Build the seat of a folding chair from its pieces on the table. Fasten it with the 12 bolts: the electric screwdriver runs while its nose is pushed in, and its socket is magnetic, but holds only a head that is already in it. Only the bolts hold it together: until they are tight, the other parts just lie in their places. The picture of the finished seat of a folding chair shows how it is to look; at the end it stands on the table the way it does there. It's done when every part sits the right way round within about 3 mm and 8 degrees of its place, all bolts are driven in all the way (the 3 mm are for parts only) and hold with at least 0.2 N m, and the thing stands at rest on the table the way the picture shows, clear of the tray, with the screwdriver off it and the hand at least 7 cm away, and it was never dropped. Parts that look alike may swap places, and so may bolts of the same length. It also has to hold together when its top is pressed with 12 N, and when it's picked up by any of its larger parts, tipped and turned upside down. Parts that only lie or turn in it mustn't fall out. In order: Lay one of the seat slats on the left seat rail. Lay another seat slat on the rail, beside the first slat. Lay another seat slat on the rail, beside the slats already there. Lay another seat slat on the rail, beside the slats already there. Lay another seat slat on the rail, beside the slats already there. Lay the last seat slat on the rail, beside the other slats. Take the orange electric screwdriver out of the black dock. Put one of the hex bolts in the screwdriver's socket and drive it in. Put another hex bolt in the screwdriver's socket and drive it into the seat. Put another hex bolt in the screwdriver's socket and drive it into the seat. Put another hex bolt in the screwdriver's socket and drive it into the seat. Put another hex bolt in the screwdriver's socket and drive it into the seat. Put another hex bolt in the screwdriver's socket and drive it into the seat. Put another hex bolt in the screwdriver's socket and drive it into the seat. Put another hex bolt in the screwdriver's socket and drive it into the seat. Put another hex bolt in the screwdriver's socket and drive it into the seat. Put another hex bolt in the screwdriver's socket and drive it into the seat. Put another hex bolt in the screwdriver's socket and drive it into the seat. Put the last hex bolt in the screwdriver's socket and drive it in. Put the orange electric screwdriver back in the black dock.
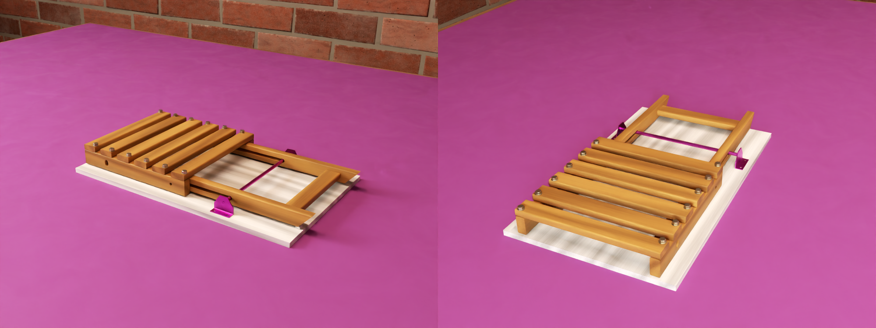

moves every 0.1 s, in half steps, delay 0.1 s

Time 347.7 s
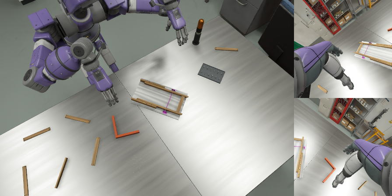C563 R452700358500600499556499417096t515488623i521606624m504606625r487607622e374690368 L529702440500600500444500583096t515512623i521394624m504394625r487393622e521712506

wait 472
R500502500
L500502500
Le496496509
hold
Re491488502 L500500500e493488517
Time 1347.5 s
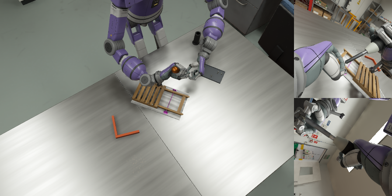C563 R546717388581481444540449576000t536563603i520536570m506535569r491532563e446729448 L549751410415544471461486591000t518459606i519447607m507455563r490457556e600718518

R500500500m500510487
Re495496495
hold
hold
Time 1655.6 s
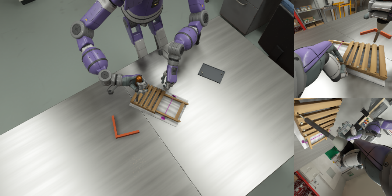C563 R494729374575496434565529571000t536565602i520537570m506535569r491532563e408702450 L516762402459591490477500597003t518466607i518440608m507456574r490460566e571725494

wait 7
Rm499510487
Ri501509485
R500502500500500502500r499512491
R502504498
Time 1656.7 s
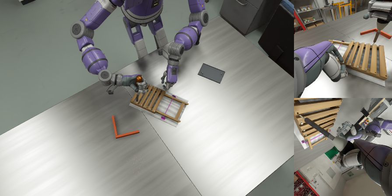C563 R494729374575496434564529571000t535565602i520537570m505535569r491532563e408702450 L516762402459591490477500597003t518466607i518440608m507456574r490460566e571725495

R504506499499500504500
R502508500
R500506500r499512490
R500504500m500510487
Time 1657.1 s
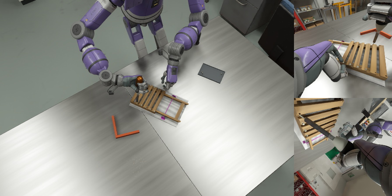C563 R494731374575497434564530570000t535565602i520537570m505535570r491532564e408702450 L516762402459591490477500597003t518466607i518440608m507456574r490460566e571725494

R500502500
R500502502t499506496
R502502502
Rm501510487
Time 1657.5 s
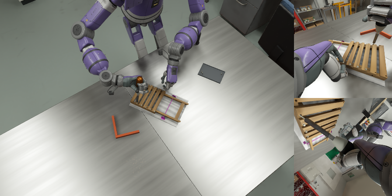C563 R494731374575497434564531570000t536565602i520537570m505535569r491532564e408703450 L516762402459591490477500597003t518466607i518440608m507456574r490460566e571725494

R497500495507500497500
R491496484514500492500
R488496475520500492500
R487500471522500490500
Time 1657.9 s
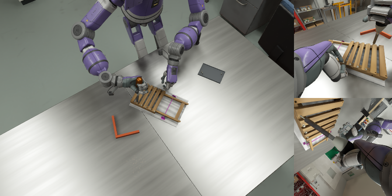C563 R493731371575499433565522573000t536565602i520537570m506535570r491532564e410703448 L516762402459591490477500597003t518466607i518440608m507456574r490460566e571725494

R485500471524502490500i502508485
R485502471524502490500
R488500477518500491500
R492500486m500509486
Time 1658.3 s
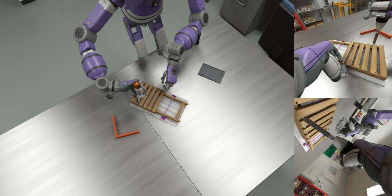C563 R490732366574503433567508574000t536565602i520537570m506535570r491532564e413704444 L516762402459591490477500597003t518466607i518440608m507456574r490460566e571725494

R499502496
Rt498505496
hold
R500500500
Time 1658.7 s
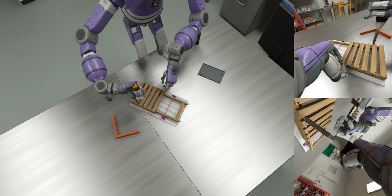C563 R490732365575503433566505575000t536566601i520537570m506535569r491532564e414705444 L516762402459591490477500597003t518466607i518440608m507456574r490460566e571725494

R500502502r498512490
R500504500m499510487
Rt498505498
hold
hold
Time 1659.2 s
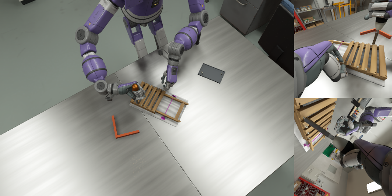C563 R490733365574503433566505575000t536565601i520537570m505535569r490532563e414705444 L516762402459591490477500597003t518466607i518440608m507456574r490460566e571725494

Rr499512490
hold
Rm500510487
hold
hold
hold
Ri501509485
hold
hold
hold
Rm501510487
hold
hold
hold
Rm500510487
hold
Ri502509485
hold
Rr499512490
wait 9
Rm499510487
hold
hold
Rm500510487
Rt497506496
hold
hold
Rt498506496
hold
hold
hold
hold
hold
hold
hold
hold
Rt498505497
R500502500
R500504500m501510487
R500508500
R500508500498500498500t499505497
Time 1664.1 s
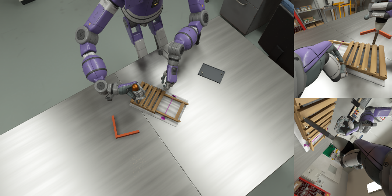C563 R490733365574503433566505575000t535565602i520537570m506535569r491532563e414705443 L516762402459591490477500597003t518466607i518440608m507456574r490460566e571725494

R500508502
hold
R500508500
hold
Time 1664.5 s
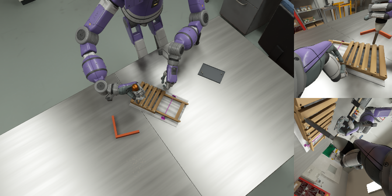C563 R490733365575503433566505575000t536565602i520537570m506535569r491532564e414705444 L516762402459591490477500597003t518466607i518440608m507456574r490460566e571725495

Rm500510487
R500508500
hold
hold
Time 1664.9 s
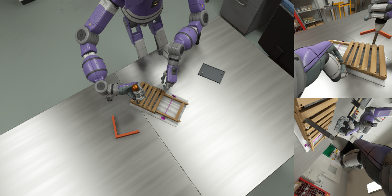C563 R490734365575503433566505575000t536565602i520537570m506535569r491532564e415705443 L516762402459591490477500597003t518466607i518440608m507456574r490460566e571725495

R500508502
hold
hold
R500508500
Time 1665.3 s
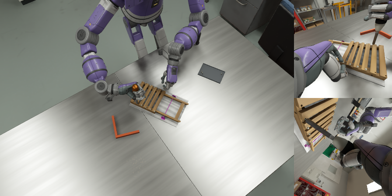C563 R490734365575503433566505575000t536565602i520537570m506535569r491532563e415705443 L516762402459591490477500597003t518466607i518440608m507456574r490460566e571725494

hold
Rr499512489
R500508500
Rm499510488
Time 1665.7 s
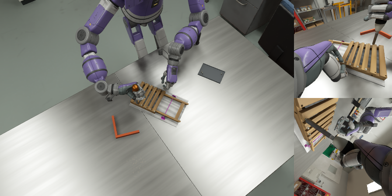C563 R490734365575503433566505575000t536565602i520537570m506535569r491532563e415705443 L516762402459591490477500597003t518466607i518440608m507456574r490460566e571725494

R500508502t498506497
hold
R500508500
Rm500510487
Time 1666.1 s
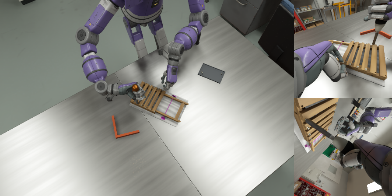C563 R490734365575503433566505575000t536565602i520537570m505535570r491532563e415705443 L516762402459591490477500597003t518466607i518440608m507456574r490460566e571725494

hold
R500508502r499512490
hold
hold
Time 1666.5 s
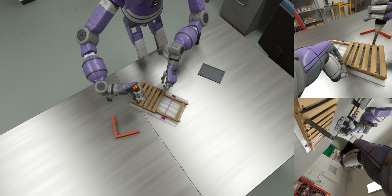C563 R490734365575503433566505575000t536565602i520537570m505535569r491532563e415706443 L516762402459591490477500597003t518466607i518440608m507456574r490460566e571725494

R500508500
Rm501510487
hold
R500510502
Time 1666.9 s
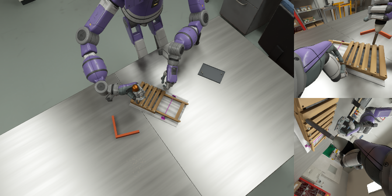C563 R490734365575503433566505575000t536565602i520537570m506535570r491532563e415706443 L516762402459591490477500597003t518466607i518440608m507456574r490460566e571725494

hold
R502508502
hold
R500508500
